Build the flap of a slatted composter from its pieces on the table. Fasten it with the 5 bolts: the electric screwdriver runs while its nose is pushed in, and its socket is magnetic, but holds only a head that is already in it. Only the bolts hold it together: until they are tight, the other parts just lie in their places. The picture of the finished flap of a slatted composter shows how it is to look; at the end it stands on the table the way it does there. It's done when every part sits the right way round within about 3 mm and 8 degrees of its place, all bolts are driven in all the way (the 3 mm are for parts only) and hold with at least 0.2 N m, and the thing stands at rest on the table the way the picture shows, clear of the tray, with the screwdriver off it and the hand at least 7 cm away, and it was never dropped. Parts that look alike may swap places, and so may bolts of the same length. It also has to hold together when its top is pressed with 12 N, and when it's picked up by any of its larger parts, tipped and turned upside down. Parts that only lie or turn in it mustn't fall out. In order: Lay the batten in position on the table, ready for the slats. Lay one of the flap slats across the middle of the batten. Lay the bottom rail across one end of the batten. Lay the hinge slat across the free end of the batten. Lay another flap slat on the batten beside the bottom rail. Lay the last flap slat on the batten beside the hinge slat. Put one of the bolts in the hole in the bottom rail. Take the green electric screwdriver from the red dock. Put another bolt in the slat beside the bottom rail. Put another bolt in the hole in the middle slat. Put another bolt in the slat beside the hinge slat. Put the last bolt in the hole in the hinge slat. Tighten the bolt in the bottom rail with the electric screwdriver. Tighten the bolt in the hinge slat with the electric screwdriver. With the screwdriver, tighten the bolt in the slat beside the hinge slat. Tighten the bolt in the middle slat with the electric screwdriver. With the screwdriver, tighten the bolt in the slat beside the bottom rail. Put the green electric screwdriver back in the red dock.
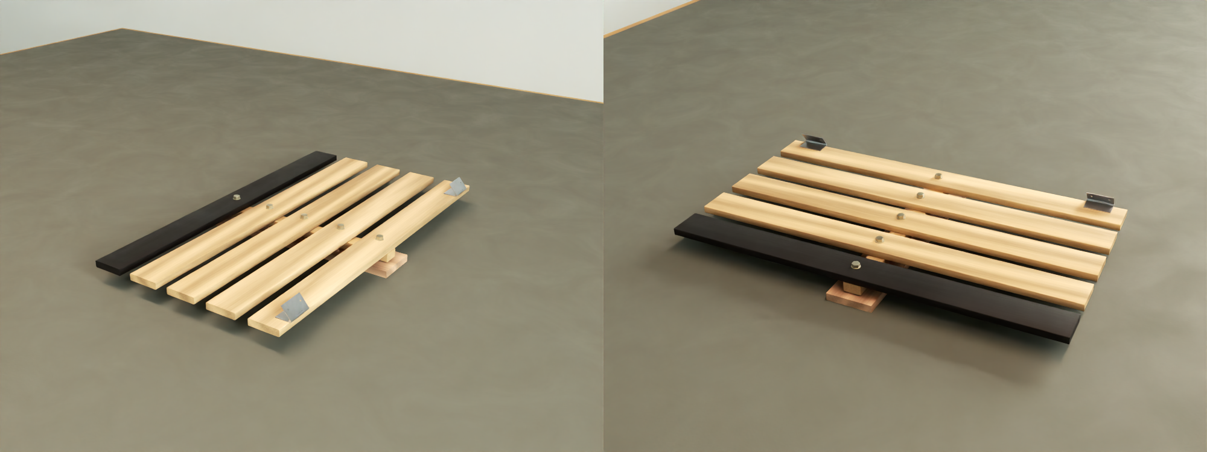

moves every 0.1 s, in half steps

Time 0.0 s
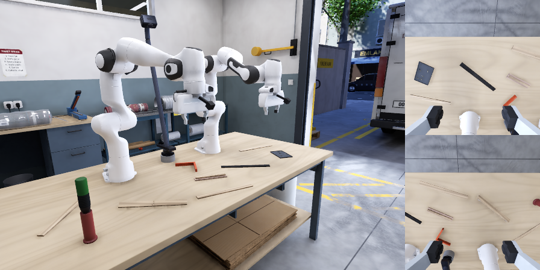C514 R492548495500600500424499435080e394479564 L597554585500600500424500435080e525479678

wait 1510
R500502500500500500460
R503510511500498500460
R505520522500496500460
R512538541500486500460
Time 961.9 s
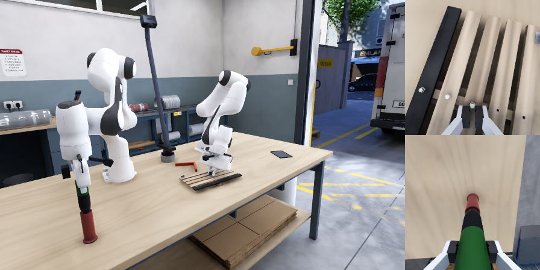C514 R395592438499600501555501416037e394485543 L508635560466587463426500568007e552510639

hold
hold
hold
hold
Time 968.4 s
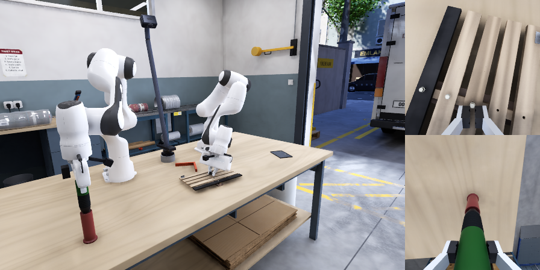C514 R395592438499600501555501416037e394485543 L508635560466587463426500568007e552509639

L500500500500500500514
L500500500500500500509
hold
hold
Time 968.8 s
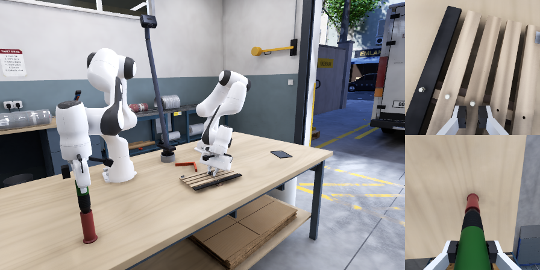C514 R395592438499600501555501416037e394485543 L508635560466587463426500568016e552510639

L500494500
L502482504
L507468507500500500505
L518458513500496500500
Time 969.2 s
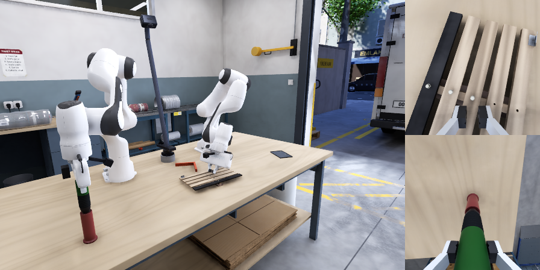C514 R395592438499600501555501416037e394485543 L509630561466587463426500567016e553507642

L530454523505486503500
L551458539509466508500
L570470550512446515500
L579486554514436518500
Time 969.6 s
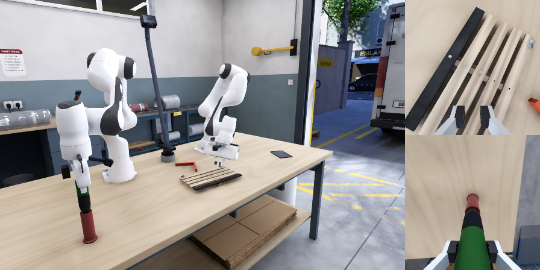C514 R395592438499600501555501416037e394485543 L521623569471587460411491544021e554499653

L582496553515432521500
L583498552513432520500
L583498552511432521500
L583500552511432521500
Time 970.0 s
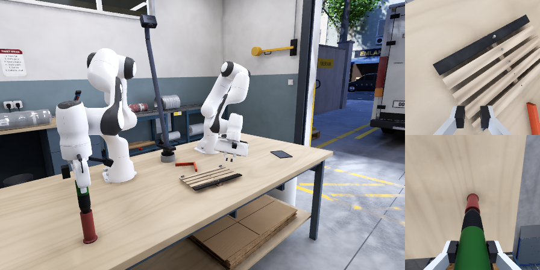C514 R395592438499600501555501416037e394485543 L538622580479587455404474495021e557495664

L581502552510432522500
L579502551507434523500
L579502551507434523500
L579502551504434524500
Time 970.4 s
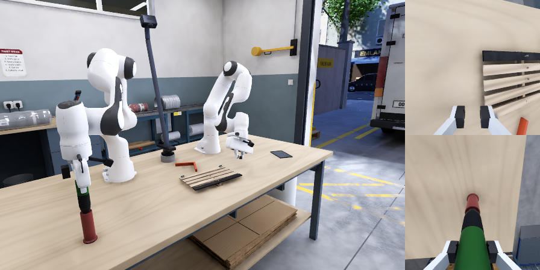C514 R395592438499600501555501416037e394485543 L554622591487587452423461450021e562494674

L581500552501434524500
L580496557500434526500
L579492558500434526500
L578494560499434525500
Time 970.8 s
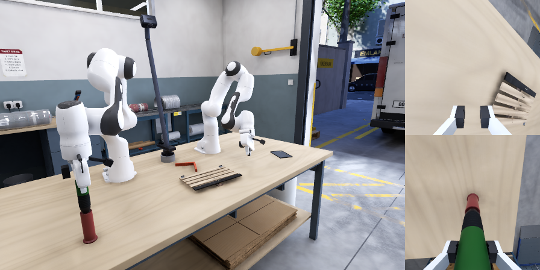C514 R395592438499600501555501416037e394485543 L571621603496585448464450421021e566495687

L576498559496434526500
L573500561495434527500
L572498559494436529500
L573496557491436530500
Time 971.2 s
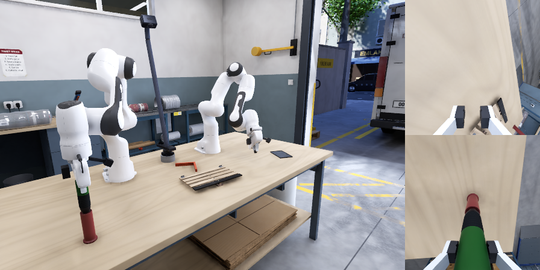C514 R395592438499600501555501416037e394485543 L586621615505583444515444418021e568497702

L576496556489436529500
L575500558488436530500
L575502558488438530500
L576502559485438531500
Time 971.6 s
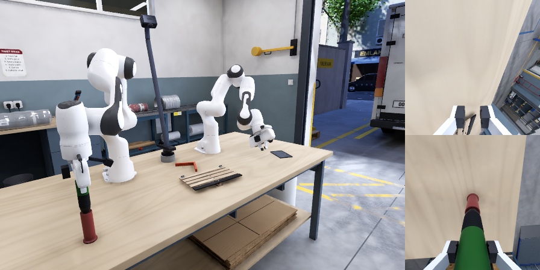C514 R395592438499600501555501416037e394485543 L602621627513580442561447441021e568502717

L576500559484438530500
L576500559483438532500
L573500561483440532500
L574500567480440532500
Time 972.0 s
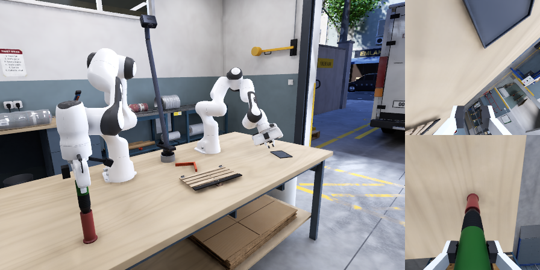C514 R395592438499600501555501416037e394485543 L617621640522576439590460482021e566508730

L574502567478440531500
L572506566477442533500
L570508562474444534500
L575508561474442534500
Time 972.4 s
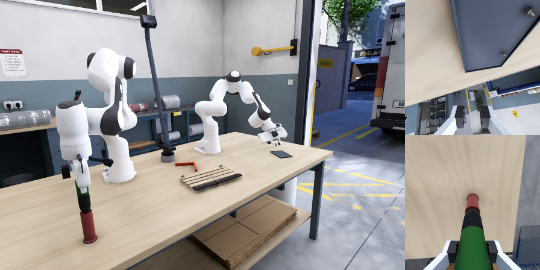C514 R395592438499600501555501416037e394485543 L632622653529572437595485527021e563514740

L574516555478450528500
L566528541484466518500
L551542524491482511500
L531544503
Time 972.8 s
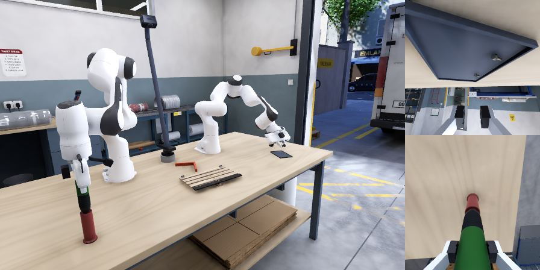C514 R395592438499600501555501416037e394485543 L645628661534570437588501548021e566522744

L514536492
L503520492
hold
hold
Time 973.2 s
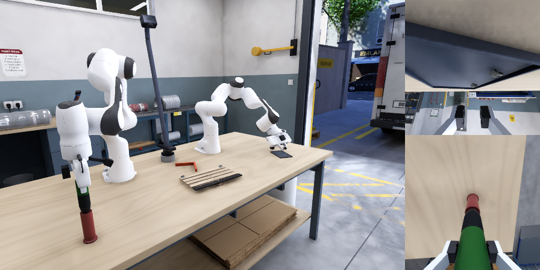C514 R395592438499600501555501416037e394485543 L646632659534570437588501548021e569527743

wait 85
Le505500496
Le507498493
Le507496488
Le511492483
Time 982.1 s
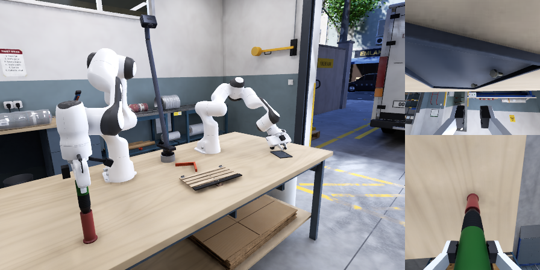C514 R395592438499600501555501416037e394485543 L646632660534570437588500548021e570527743

Le510488480
Le510482476
Le509474470
Le509466463
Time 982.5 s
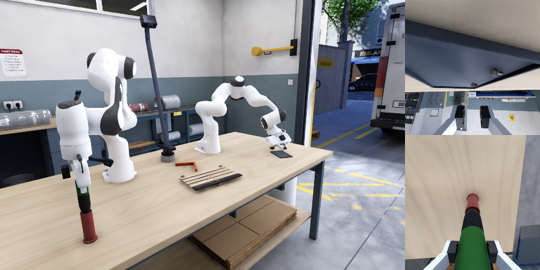C514 R395592438499600501555501416037e394485543 L646632659535569437588500548021e571525740

Le509454451
L500500500e507444439
Le505438428
Le502440424
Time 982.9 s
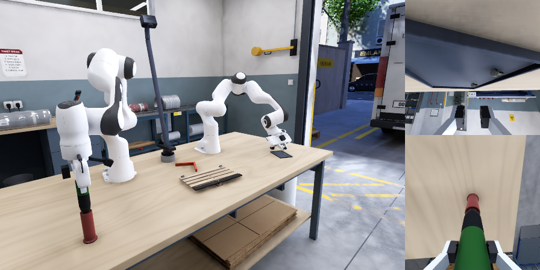C514 R395592438499600501555501416037e394485543 L646632659535569437588500548021e573515729

Le501446423
Le498454423
Le496462427
Le497468430
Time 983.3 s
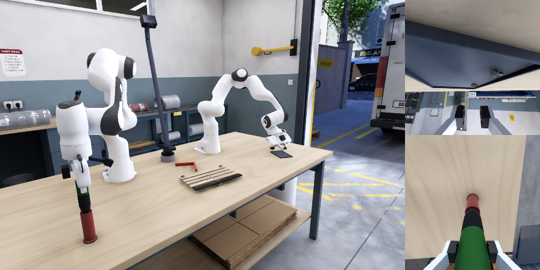C514 R395592438499600501555501416037e394485543 L646632659534569437588500548021e573505714

Le496474431
Le495478436
Le494482437
Le495486440
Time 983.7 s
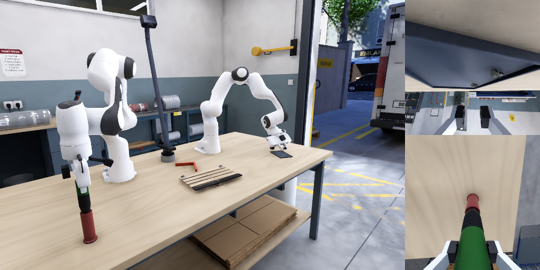C514 R395592438499600501555501416037e394485543 L646632659534569437588501548021e572501700

Le494490442
Le494492445
Le493494446
L500500500500498500494e493496446
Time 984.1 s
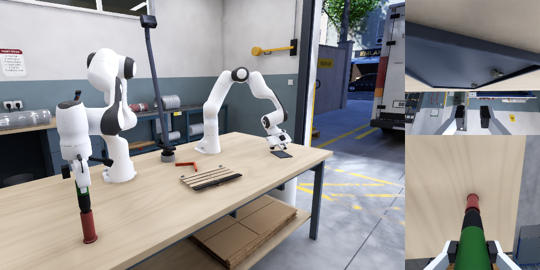C514 R395592438499600501555501416037e394485543 L646632659534569437588501548021e570499689

L501502498500496500500
L502504497502492501500
L502510497502484501500
L504510493503474499500
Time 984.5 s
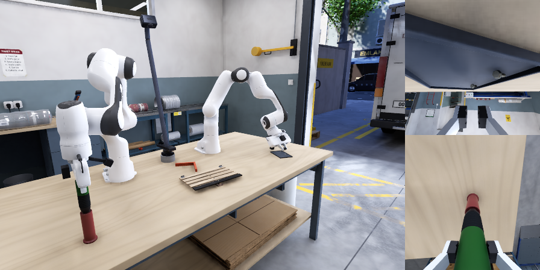C514 R395592438499600501555501416037e394485543 L646633659538570439585501553015e570499684

L503514495503468499500
L504512493502466501500
L504514498500464500500
L507514497498464499500
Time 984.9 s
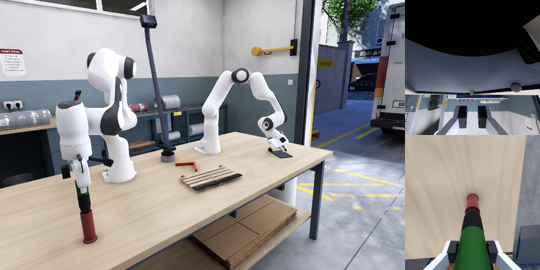C514 R395592438499600501555501416037e394485543 L647635658551570451569500572015e571500681

L506516499498470499500
L505514496498478499500
L503512499500488500500
L503510499500496500500
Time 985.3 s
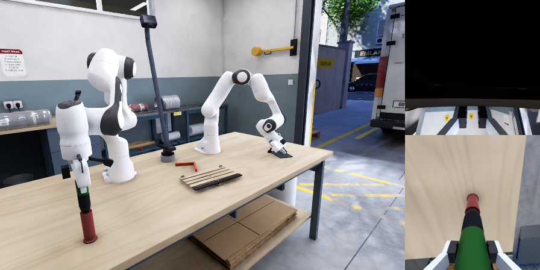C514 R395592438499600501555501416037e394485543 L648638657559570460556500583015e572503678

L502506501
L500504500
hold
hold
L500502500500500500486
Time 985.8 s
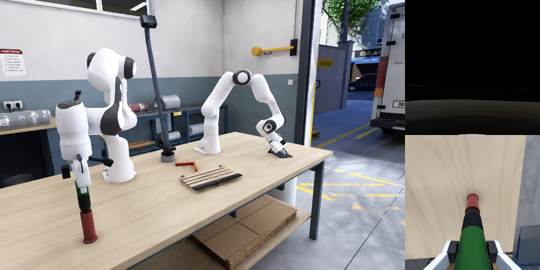C514 R395592438499600501555501416037e394485543 L648639657560569460556500583015e573503678

hold
hold
hold
hold
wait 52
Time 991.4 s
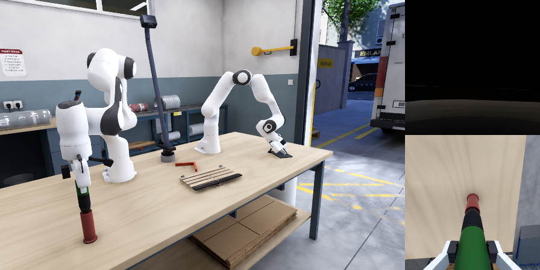C514 R395592438499600501555501416037e394485543 L648639657560569460556500583006e573503678

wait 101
L500500500
L498486499
L498470496
L491446488506506499500
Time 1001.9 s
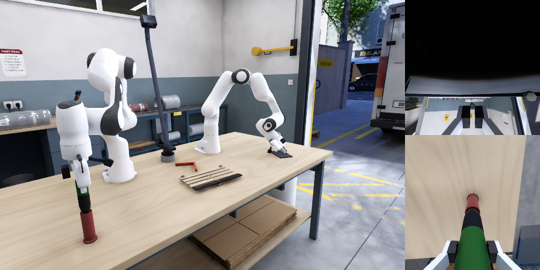C514 R395592438499600501555501416037e394485543 L648635657560569460556500583006e571501678

L480438476513514498500
L467436463524532496500
L457448452534550495500
L453460447539558494500
